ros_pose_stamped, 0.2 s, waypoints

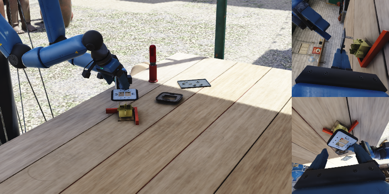R 617 25 165, 9 49 -87, -98 18 0, 82. L 590 109 105, 72 -70 -4, -3 3 -100, 4. Base. Camera 1519 -1169 740, -50 77 -39, 84 54 -2
right_pose: {position: {x: 0.6168, y: 0.0248, z: 0.1653}, orientation: {x: -0.618, y: 0.743, z: 0.162, w: 0.197}}
right_gripper: {position: 0.0821}
left_pose: {position: {x: 0.5901, y: 0.1088, z: 0.1049}, orientation: {x: -0.282, y: 0.664, z: -0.638, w: 0.270}}
left_gripper: {position: 0.0036}
base: {forward: 0.0000, left: 0.0000, turn_left: 0.000}

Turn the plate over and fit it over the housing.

right_pose: {position: {x: 0.6166, y: 0.0249, z: 0.1654}, orientation: {x: -0.618, y: 0.743, z: 0.162, w: 0.197}}
left_pose: {position: {x: 0.5902, y: 0.1088, z: 0.1040}, orientation: {x: -0.281, y: 0.662, z: -0.639, w: 0.273}}
left_gripper: {position: 0.0000}
base: {forward: 0.0000, left: -0.0002, turn_left: 0.000}
